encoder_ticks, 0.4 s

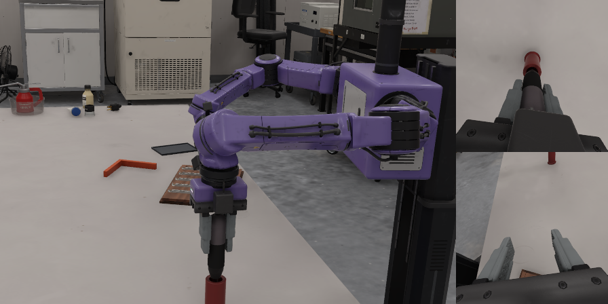R joints 94 45 74 97 -15 -56 117, 489 -18 141, -15 83 -53, 98 18 -1, 60. L joints 119 65 57 65 69 108 -119, 535 554 169, 0 0 -100, 99 17 0, 32. Torso joints 666. Base. Camera 629 1595 667, -10 -95 -29, -100 9 4
3115,2556,2892,3153,1874,1411,3375,60,3400,2792,2694,2784,2830,3280,690,32,666,0,0,2048

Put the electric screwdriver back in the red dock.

3115,2557,2892,3154,1874,1410,3374,60,3388,2798,2695,2793,2836,3261,704,22,666,0,0,2048
